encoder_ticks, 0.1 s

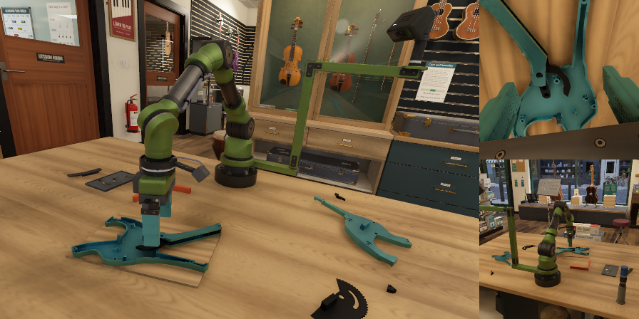R joints 3 38 8 85 -24 66 54, 487 18 76, 0 -1 -100, 91 42 0, 94. Camera 854 318 388, -89 -32 -31, -37 93 9
2082,2485,2134,3019,1774,2804,2659,94

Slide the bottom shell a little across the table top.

2082,2491,2133,3022,1777,2793,2665,94
